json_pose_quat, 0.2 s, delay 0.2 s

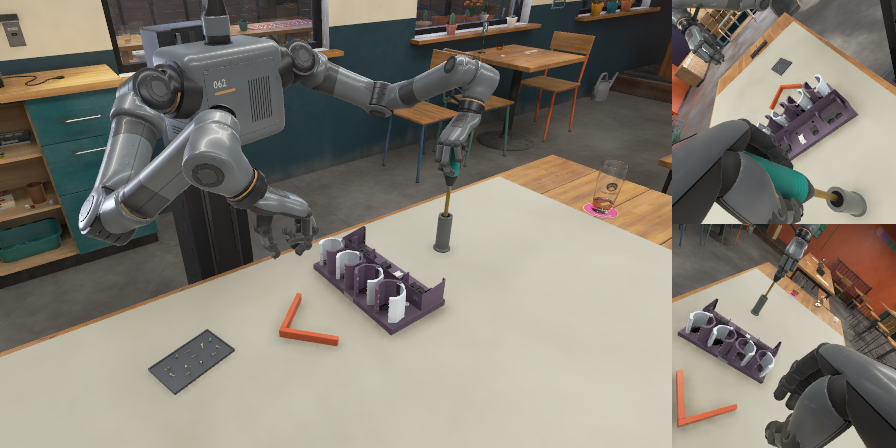R 540 -260 293, 0 0 -100, 34 94 1, 23, tips 17 27 123, 25 66 125, 6 66 125, -13 40 67. L 550 315 254, 12 9 -99, 9 99 10, 28, tips 17 -25 123, 26 -71 124, 6 -68 124, -14 -43 56. Base. Camera 1042 -695 731, -57 64 -51, 75 66 -1
{"right": {"position": [0.540, -0.260, 0.293], "rotation": [0.001, 0.174, 0.985, 0.003], "gripper": 0.023, "thumb": [0.017, 0.027, 0.123], "index": [0.025, 0.066, 0.125], "middle": [0.006, 0.066, 0.125], "ring": [-0.013, 0.040, 0.067]}, "left": {"position": [0.550, 0.315, 0.254], "rotation": [0.059, 0.046, 0.996, 0.046], "gripper": 0.028, "thumb": [0.017, -0.025, 0.123], "index": [0.026, -0.071, 0.124], "middle": [0.006, -0.068, 0.124], "ring": [-0.014, -0.043, 0.056]}, "base": [0.000, 0.000, 0.000]}

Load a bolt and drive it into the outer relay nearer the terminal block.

{"right": {"position": [0.540, -0.261, 0.293], "index": [0.025, 0.067, 0.125], "ring": [-0.013, 0.041, 0.067]}, "left": {"position": [0.550, 0.315, 0.273], "rotation": [0.058, 0.046, 0.996, 0.046], "gripper": 0.013, "thumb": [0.021, -0.053, 0.114], "index": [0.025, -0.056, 0.120], "middle": [0.006, -0.059, 0.120], "ring": [-0.013, -0.042, 0.057]}, "base": [0.000, 0.000, 0.001]}
